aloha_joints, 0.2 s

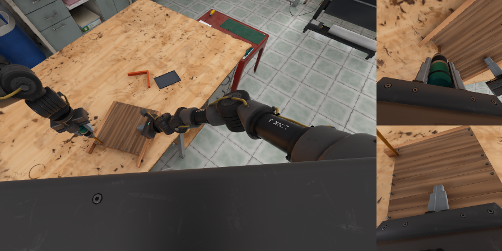R joints 53 -10 -120 53 0 -7 -106, 474 218 47, 25 74 -63, 95 -32 0, 0. L joints 62 60 -80 108 -80 -17 -25, 412 407 176, -1 0 -100, 34 -94 -1, 35. Torso joints 880. Base. Camera 109 -5 795, 44 -3 -90, -6 -100 0
[1.074, 1.050, -1.405, 1.884, -1.396, -0.305, -0.433, 0.32, 0.927, -0.174, -2.092, 0.929, 0.004, -0.126, -1.847, 0.00, 0.880, 0.000, 0.000, 0.000]

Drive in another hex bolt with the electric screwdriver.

[1.065, 1.050, -1.405, 1.869, -1.378, -0.303, -0.453, 0.18, 0.919, -0.187, -2.095, 0.896, -0.013, -0.110, -1.842, 0.00, 0.879, 0.000, 0.000, 0.000]
